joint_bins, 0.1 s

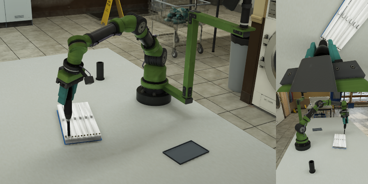R joints -37 45 -19 55 -31 95 55, 513 202 947, 14 -24 -96, -87 -50 0, 36. Camera 950 1445 1538, -47 -79 -40, -87 50 3

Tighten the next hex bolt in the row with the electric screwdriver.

128 128 128 128 128 128 128 0
